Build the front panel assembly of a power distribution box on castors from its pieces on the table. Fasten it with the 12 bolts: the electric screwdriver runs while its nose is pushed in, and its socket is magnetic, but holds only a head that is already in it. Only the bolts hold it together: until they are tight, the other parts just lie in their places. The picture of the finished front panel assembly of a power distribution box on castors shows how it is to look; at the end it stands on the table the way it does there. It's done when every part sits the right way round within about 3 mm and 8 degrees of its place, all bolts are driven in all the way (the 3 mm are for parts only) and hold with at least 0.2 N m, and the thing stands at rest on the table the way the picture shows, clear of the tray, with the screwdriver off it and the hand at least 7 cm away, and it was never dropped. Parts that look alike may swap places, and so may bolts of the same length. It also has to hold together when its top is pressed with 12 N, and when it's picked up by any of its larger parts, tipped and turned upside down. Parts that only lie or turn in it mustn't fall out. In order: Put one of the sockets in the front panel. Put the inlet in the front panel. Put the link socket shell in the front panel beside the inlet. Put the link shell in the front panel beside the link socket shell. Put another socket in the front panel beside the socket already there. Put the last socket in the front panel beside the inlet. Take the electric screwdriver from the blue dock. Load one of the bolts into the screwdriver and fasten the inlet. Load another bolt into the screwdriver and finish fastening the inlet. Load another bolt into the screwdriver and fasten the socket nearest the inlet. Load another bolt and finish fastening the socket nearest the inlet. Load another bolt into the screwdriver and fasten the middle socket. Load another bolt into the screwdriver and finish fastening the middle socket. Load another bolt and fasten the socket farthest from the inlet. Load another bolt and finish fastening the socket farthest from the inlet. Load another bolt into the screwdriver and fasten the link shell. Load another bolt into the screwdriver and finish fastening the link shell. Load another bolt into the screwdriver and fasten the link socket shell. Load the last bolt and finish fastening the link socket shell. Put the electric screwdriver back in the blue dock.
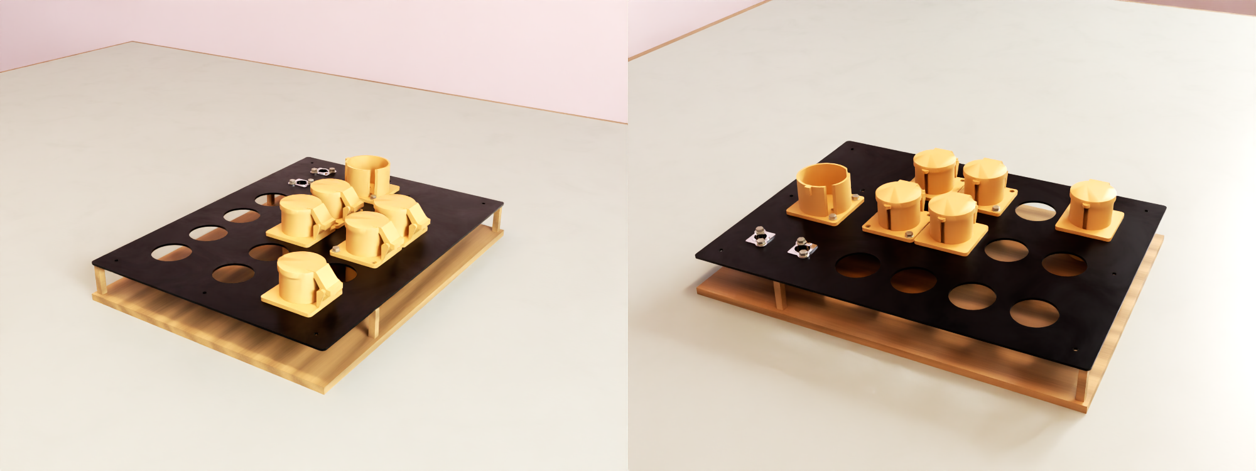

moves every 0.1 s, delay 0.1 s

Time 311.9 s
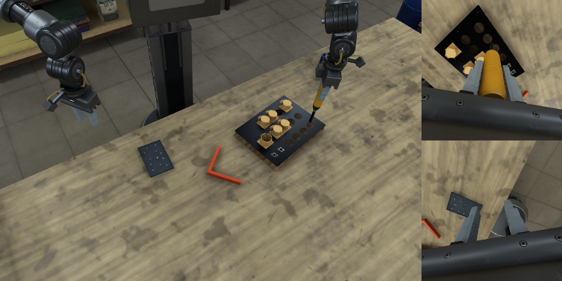C553 R410697415500600500408499539041e363608448 L604697451500600500486500401030e602612510

R503501498
hold
R499500500499499500500
hold
L501500501
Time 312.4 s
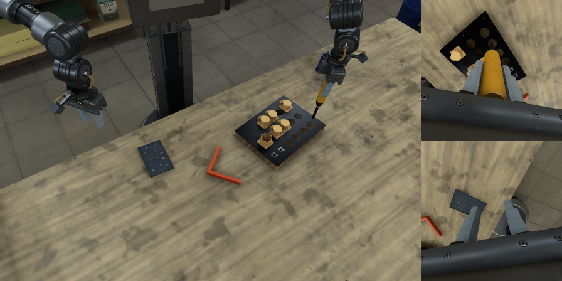C553 R413697413500600500407500537041e366608447 L606697454500600500488500401030e605612514

hold
hold
hold
hold
hold
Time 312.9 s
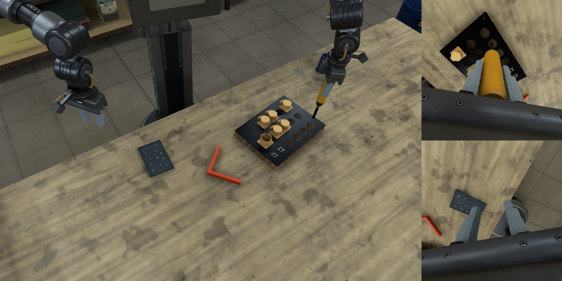C553 R414697413500600500407500537041e366608447 L606697454500600500488500401030e605612514

hold
hold
hold
hold
hold
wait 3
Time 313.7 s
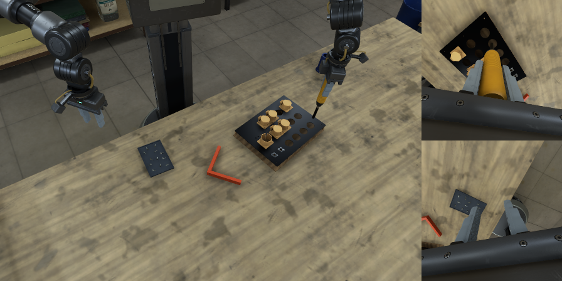C553 R414697414500600500407500537041e366608447 L607697454500600500488500401030e605612514

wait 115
R501502500500500500468 L498498500
R505506501500499500500 L494497499
R511513501500497500500 L486495497
R519521502500494500500 L477493495
R526530502500493500500 L467491492
R532537503500491500500 L459490490e485486488
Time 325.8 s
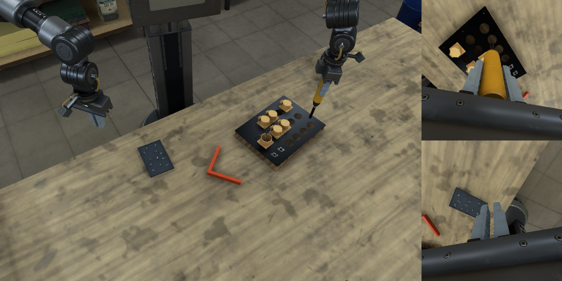C553 R418701414500600500406500533008e369610444 L602696453500600499488499401030e604611513

R536541502500491499500 L454489489
R536542502500490499500 L453488490
R536542503500490499500e538524486 L451487490e481490483
R536542504500490500500 L451488490e477485482
R537541504499491500500 L454489491e475482483
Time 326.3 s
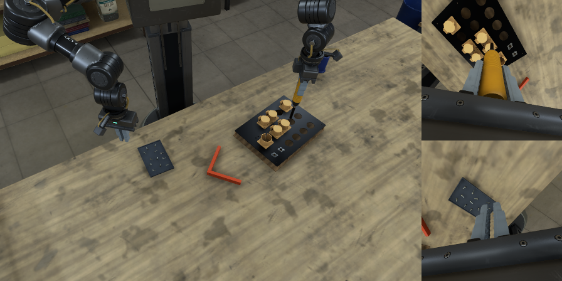C553 R435721415500600500402500518008e386622436 L580691449500600500488500401030e596606506

R536542504499491500500 L461490493
R535541504499491499500 L469491494
R534539503500491499500 L479493496
R530536503500492499500 L488496497
R521532502500494500500 L495498499
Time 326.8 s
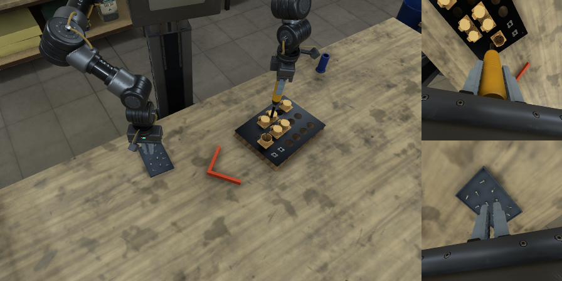C553 R453742416500600500400500502008e406636432 L562687445500600500488500401030e586600500

R512526501499496500500
R505519501
R501512501
R500505500
hold
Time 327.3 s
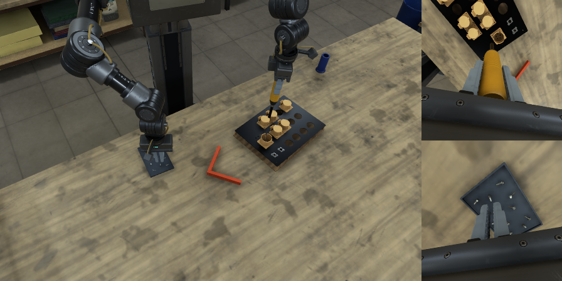C553 R459754417500600500400500496008e414645433 L561687445499600500488500401030e585600499

hold
R500500501
hold
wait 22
R500502500
R500506500500499500500
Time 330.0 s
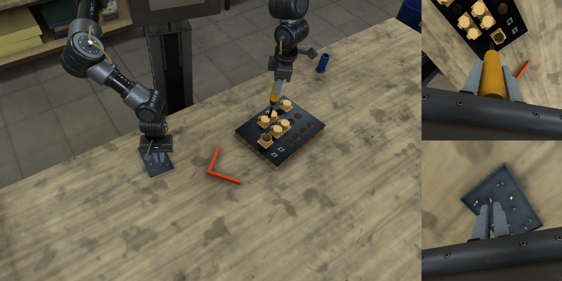C553 R459754416500600500400500496008e414646433 L561687445499600500488500401030e586600499

R500509500
R500510500500498500500
R500508500
R500507500
R500505501
